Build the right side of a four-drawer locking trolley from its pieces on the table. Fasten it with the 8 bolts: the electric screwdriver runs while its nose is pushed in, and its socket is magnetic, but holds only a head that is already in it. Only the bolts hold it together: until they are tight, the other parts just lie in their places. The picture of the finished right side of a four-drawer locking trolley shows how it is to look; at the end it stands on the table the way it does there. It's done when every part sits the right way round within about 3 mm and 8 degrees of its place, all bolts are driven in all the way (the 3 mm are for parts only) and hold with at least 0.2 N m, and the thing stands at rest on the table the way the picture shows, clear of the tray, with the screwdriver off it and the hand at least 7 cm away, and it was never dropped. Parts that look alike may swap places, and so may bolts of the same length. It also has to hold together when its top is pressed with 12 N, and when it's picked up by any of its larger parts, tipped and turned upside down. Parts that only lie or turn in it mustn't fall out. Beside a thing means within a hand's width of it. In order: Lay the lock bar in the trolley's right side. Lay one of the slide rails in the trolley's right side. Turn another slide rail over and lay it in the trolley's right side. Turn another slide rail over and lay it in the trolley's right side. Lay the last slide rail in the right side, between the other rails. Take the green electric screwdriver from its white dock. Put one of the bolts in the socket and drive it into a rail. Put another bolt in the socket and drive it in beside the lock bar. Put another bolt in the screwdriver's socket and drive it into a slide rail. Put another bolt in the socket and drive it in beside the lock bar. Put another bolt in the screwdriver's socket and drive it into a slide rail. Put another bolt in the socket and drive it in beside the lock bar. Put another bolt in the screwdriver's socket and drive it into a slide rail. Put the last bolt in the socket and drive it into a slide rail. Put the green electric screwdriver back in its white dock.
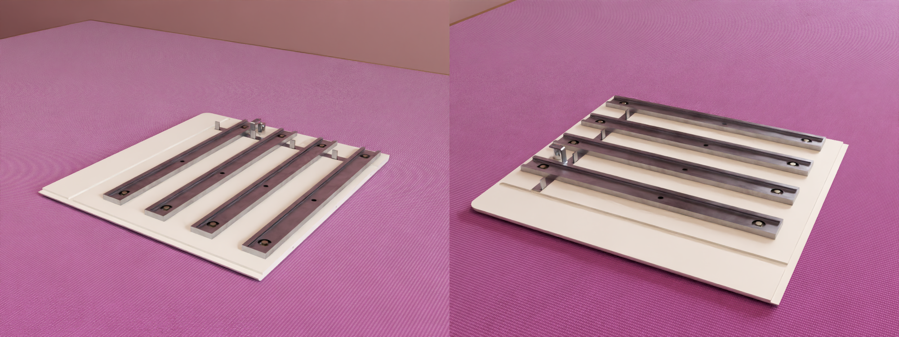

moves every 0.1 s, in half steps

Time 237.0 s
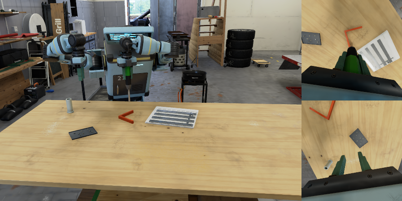C520 R400590585500600500501500400038e343559632 L462598616501600500592499538033e532559644

R495568483500540500494
R493586478500550500500
R492596476500556500493e491528497
R492600476500558500500
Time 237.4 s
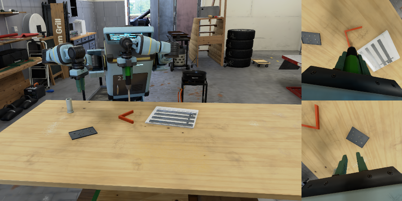C520 R399608581500600501466501406027e341565631 L462598616501600500592499538033e532558644

R493600478498558499495
R493604478498560499500
R491602478500558500495
R490590480500552500500e503524491
